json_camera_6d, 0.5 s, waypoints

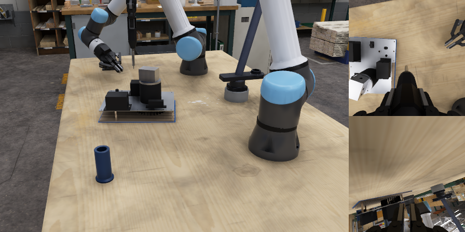R -268 -230 1564, 66 67 -35, 74 -51 44, 8. L -167 -373 1292, -2 90 43, -6 -43 90, 34. Camera 510, 0 -91 -41
{"right": {"position": [-0.268, -0.230, 1.564], "rotation": [-0.115, 0.549, 0.828, 0.742, -0.507, 0.439], "gripper": 0.008}, "left": {"position": [-0.167, -0.373, 1.292], "rotation": [-0.998, 0.005, -0.065, -0.061, -0.433, 0.899], "gripper": 0.034}}

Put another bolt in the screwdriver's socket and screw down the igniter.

{"right": {"position": [-0.294, -0.279, 1.666], "rotation": [0.065, 0.087, 0.994, 0.894, -0.448, -0.019], "gripper": 0.009}, "left": {"position": [-0.100, -0.338, 1.220], "rotation": [-0.998, 0.007, -0.065, -0.062, -0.429, 0.901], "gripper": 0.024}}
